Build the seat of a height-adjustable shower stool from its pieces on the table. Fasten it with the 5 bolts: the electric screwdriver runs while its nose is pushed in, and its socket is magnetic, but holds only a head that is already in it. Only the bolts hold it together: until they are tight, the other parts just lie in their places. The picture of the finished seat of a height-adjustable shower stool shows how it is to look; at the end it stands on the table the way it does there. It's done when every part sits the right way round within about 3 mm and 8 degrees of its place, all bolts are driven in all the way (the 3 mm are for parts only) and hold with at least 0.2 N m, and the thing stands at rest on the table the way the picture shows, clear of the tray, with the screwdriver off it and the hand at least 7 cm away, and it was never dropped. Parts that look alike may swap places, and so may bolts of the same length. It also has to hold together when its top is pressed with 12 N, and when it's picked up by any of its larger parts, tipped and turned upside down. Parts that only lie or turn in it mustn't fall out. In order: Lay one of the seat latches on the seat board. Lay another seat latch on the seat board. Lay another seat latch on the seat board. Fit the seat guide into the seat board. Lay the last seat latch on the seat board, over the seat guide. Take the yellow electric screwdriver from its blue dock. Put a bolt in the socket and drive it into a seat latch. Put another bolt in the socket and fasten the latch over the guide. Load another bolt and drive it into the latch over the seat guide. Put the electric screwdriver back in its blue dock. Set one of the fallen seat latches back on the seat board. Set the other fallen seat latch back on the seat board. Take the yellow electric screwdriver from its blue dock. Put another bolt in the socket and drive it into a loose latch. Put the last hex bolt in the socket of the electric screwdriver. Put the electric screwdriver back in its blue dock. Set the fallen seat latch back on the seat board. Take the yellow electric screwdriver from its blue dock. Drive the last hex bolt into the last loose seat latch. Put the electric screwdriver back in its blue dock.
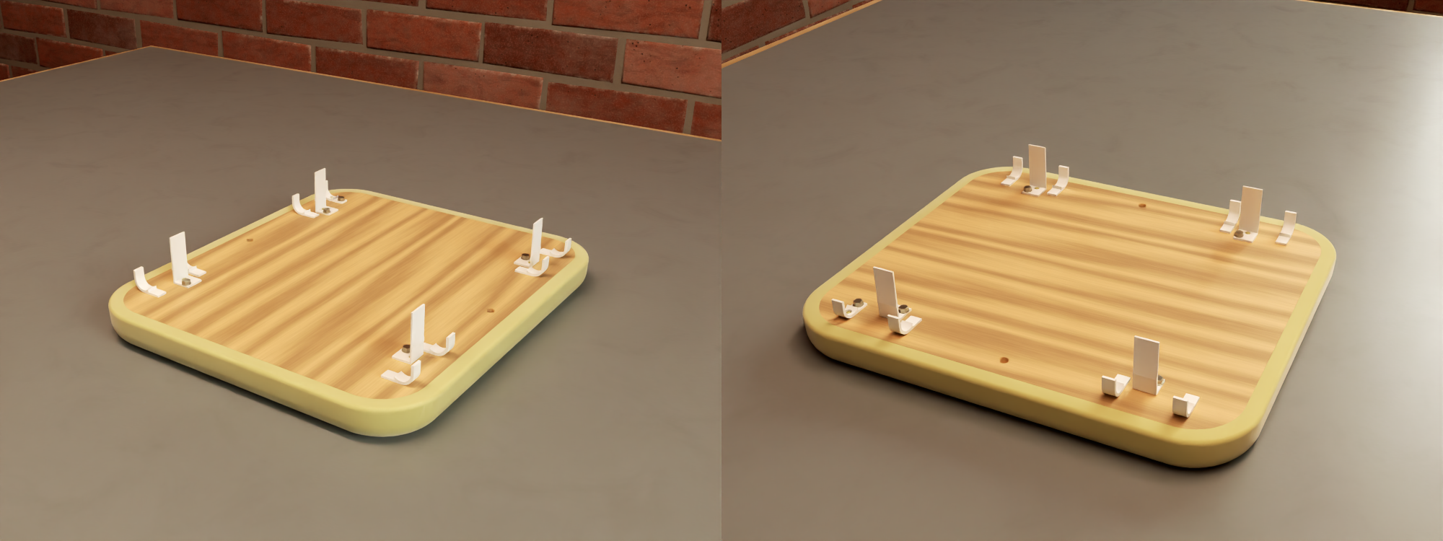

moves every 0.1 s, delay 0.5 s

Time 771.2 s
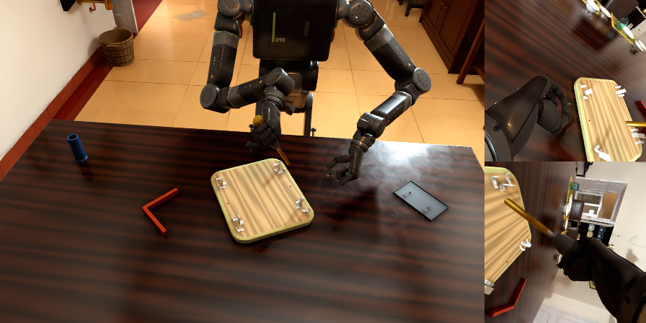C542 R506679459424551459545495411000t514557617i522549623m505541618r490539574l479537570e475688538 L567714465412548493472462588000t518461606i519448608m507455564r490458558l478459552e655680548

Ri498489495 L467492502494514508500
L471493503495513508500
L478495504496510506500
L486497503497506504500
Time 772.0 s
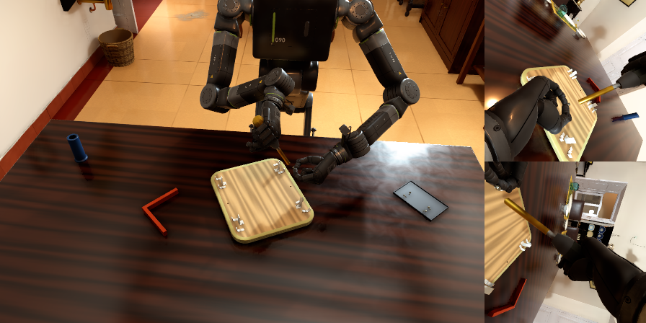C542 R506679459424551459545495411000t515557617i522549623m505541618r490539574l479537570e475688538 L539709467407525525520477595000t518461606i519448608m507455564r490458558l478459552e641683536

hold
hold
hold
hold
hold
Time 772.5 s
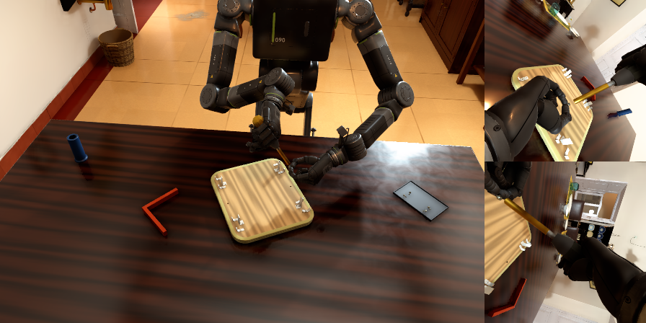C542 R506679459424551459545495411000t515557617i522549623m505541618r490539574l479537570e475688539 L537709467407524528523479595000t518461606i519448608m507455564r490458558l478459552e637686536

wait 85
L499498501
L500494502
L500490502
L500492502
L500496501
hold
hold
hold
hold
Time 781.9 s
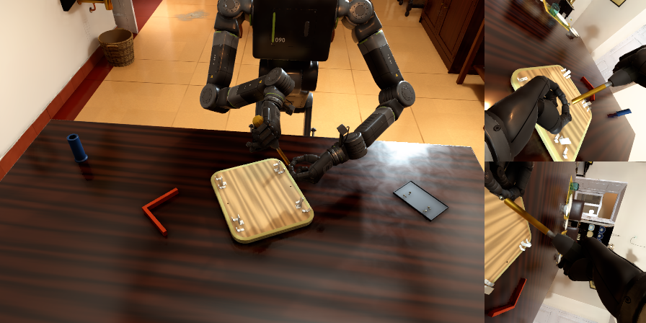C542 R506679459424551459545495411000t515557617i522549623m505541618r490539574l479537570e475688539 L537707468407524528523479595000t518461606i519448608m507455564r490458558l478459552e638685536

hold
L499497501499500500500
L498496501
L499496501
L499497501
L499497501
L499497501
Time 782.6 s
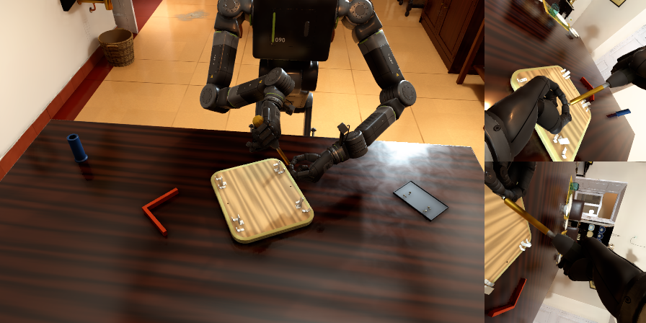C542 R506679459424551459545495411000t515557617i522549623m505541618r490539574l479537570e475688539 L537706468407524528523479595000t518461606i519448608m507455564r490458558l478459552e638685536

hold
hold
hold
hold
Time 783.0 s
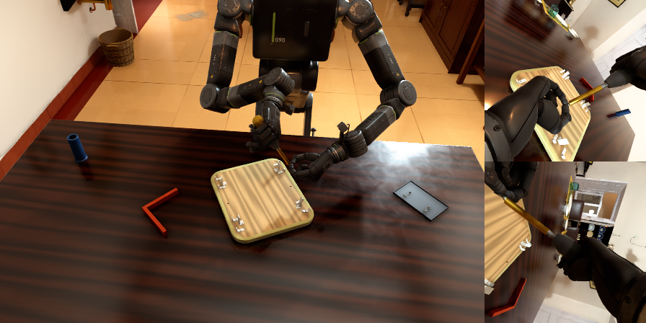C542 R505678459425551459545495411000t515557617i522549623m505541618r490539574l479537570e475688538 L537705468407524528523480595000t517461606i519448608m507455564r490458558l478459552e639685535

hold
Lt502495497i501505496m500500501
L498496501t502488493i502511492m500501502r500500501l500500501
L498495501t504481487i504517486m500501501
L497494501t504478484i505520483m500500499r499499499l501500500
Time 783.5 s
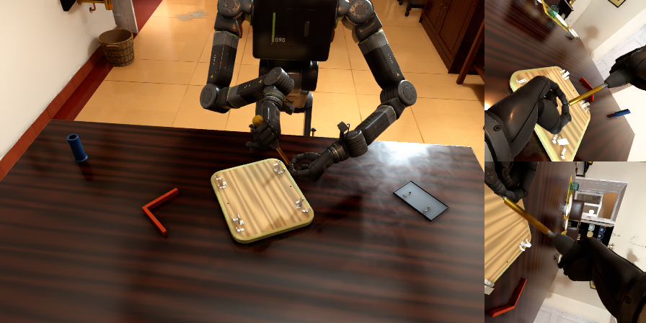C542 R505678459425552459545495411000t515557617i522549623m505541618r490539574l479537570e475688538 L537705468407524528523480595000t517461606i519448608m507455564r490458558l478459552e639684535

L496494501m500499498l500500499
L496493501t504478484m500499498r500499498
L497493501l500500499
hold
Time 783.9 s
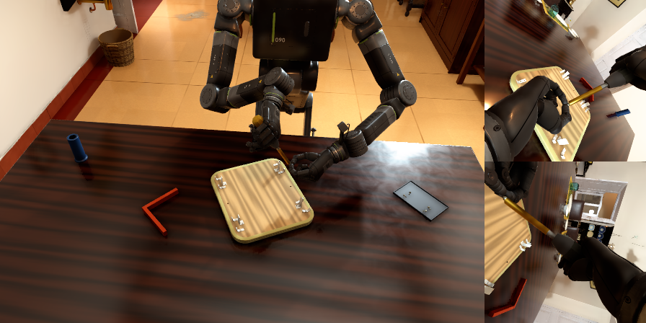C542 R505678459425552459545495411000t515557617i522549623m505541618r490539574l479537570e475688538 L537705468407524528523480595000t518461606i520448608m507455565r490458558l478459552e639684535

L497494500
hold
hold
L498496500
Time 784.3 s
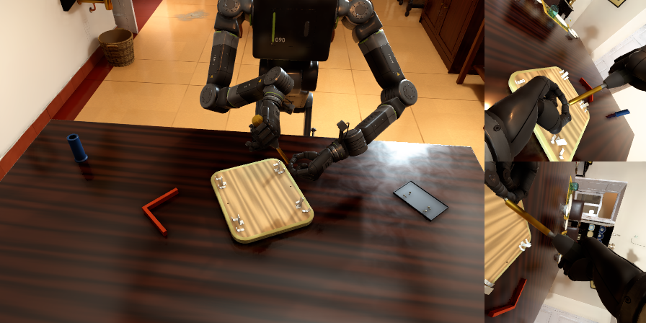C542 R505678458425552459545495411000t515557617i522549623m505541618r490539574l479537570e475688538 L537704468407524528523479595000t517460606i519448608m507455564r490457557l478459552e639684535

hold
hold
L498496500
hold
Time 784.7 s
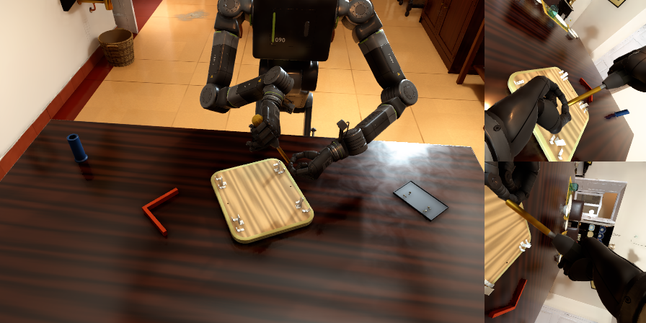C542 R505678458426553459545494411000t515557617i522549623m505541618r490539574l479537570e475687538 L536703468407524528523479595000t517460606i519448608m507455563r490457556l478459551e639684534

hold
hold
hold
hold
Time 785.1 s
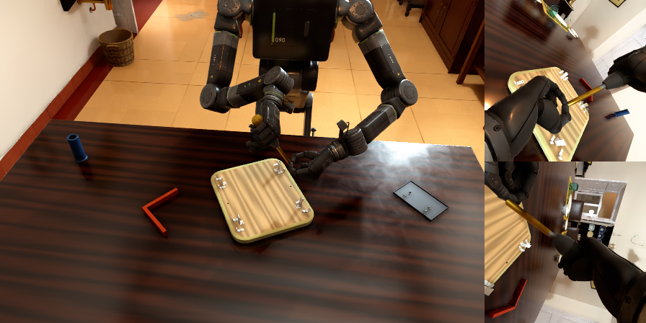C542 R505678458426553459545494411000t515557617i522549623m505541618r490539574l479537570e475688538 L536703468407524528523479595000t517460607i519448608m507455563r490457556l478459551e639684534

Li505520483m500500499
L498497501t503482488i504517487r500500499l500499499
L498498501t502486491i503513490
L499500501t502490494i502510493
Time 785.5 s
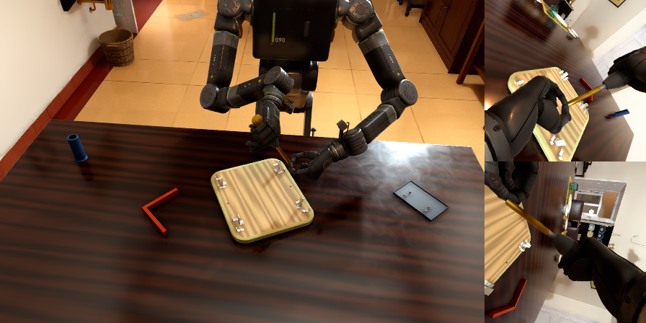C542 R505678458425553459545494411000t515557617i522549623m505541618r490539574l479537570e475688538 L536703467407524528523479595000t517460607i519448608m507455563r490457556l478459551e639684534

L499501501t502493495i502508495
L500501501t501494497i501506496
R500500502 L500501501t501495497i501505497
L501503501t501496498i501504498
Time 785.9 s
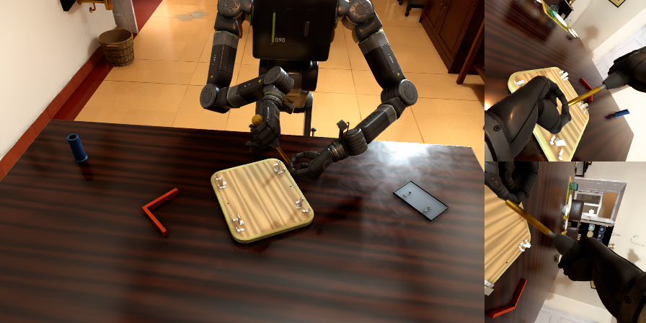C542 R505678458425553459545494411000t515557617i522549623m505541618r490539574l479537570e475688538 L536703467407524528523479595000t517460607i519448608m507455562r490457556l478458551e639684534

L502505501t501497498m500500501r499500501l501501501
L504507502i501503498m500500502
L505509502r500501502l501501502
L504507502m500501502
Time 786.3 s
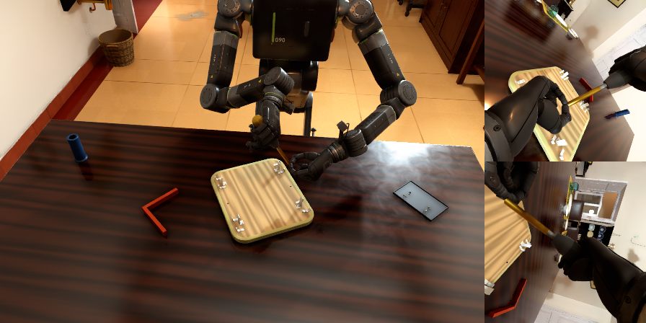C542 R505678459425552459545495411000t515557617i522549623m505541618r490539574l479537570e475688538 L537704468407524528523480595000t517460607i519448608m507455562r490457555l478458550e638684535

L502504502i500502499m500501502r500501502l500501502
L500500501t500498499m500501502
Lm500500502r500500501
Lr500500501l501500501
